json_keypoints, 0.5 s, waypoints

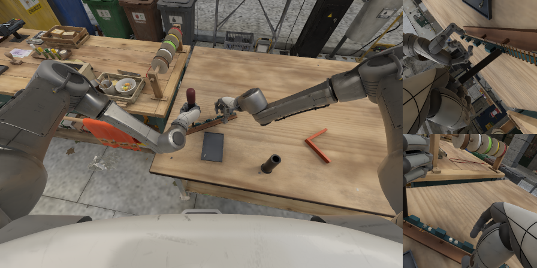R 620 -89 37, -10 24 -97, 92 39 0, 21, tips 15 25 122, 17 77 123, 6 47 80, -11 43 72. L 628 73 134, 94 34 -9, -33 94 12, 0, tips 23 -68 113, 22 -45 68, 6 -43 69, -11 -41 63. Base. Head 0 58. Camera 125 0 677, 53 0 -85, 0 -100 0
{"right": {"points": [632.3, -117.5, 153.3, 601.1, -97.2, 37.4, 638.8, -81.1, 37.3], "thumb": [15.5, 24.8, 121.9], "index": [17.4, 77.0, 123.1], "middle": [6.4, 46.8, 79.9], "ring": [-10.6, 43.2, 71.6]}, "left": {"points": [515.4, 31.5, 144.3, 624.3, 82.1, 135.3, 631.0, 63.4, 132.8], "thumb": [23.5, -68.4, 112.5], "index": [22.2, -45.2, 68.4], "middle": [5.8, -43.4, 69.0], "ring": [-10.7, -40.7, 63.2]}, "base": [0.0, 0.0, 0.000], "head": [0.000, 1.013]}

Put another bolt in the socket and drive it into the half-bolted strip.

{"right": {"points": [632.5, -117.6, 153.2, 601.4, -97.3, 37.3, 638.9, -81.3, 37.3], "thumb": [15.5, 24.2, 121.7], "middle": [6.4, 46.8, 80.0], "ring": [-10.6, 43.2, 71.7]}, "left": {"points": [514.6, 31.2, 138.9, 623.6, 81.8, 130.6, 630.2, 63.2, 128.1], "thumb": [24.4, -70.9, 110.8], "index": [23.2, -45.2, 67.4], "middle": [5.5, -50.4, 64.9], "ring": [-10.9, -42.6, 60.1]}, "base": [0.0, 0.1, 0.000]}
